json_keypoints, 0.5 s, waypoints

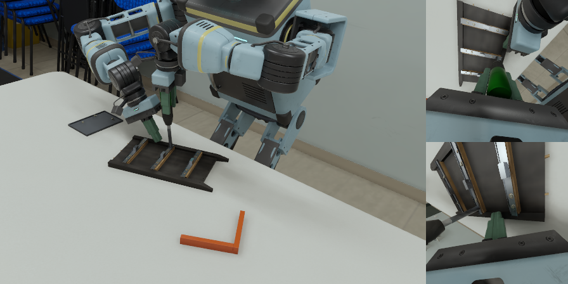R 409 -42 790, -16 51 -84, 28 -80 -54, 0. L 424 19 922, -11 -3 -99, -92 -37 11, 31. Base. Camera 1242 784 1461, -70 -51 -50, -63 77 8
{"right": {"points": [427.3, -103.2, 891.4, 405.8, -33.6, 795.5, 411.3, -49.6, 784.8]}, "left": {"points": [437.1, 22.5, 1041.2, 400.6, 9.5, 924.7, 447.8, 28.3, 919.1]}, "base": [0.0, 0.0, 0.000]}

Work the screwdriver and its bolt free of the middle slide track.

{"right": {"points": [427.5, -101.1, 873.6, 405.7, -33.4, 776.5, 411.2, -49.5, 766.1]}, "left": {"points": [443.4, 24.9, 1041.3, 421.1, 16.6, 923.3, 439.8, 24.1, 921.0]}, "base": [0.1, 0.1, 0.000]}
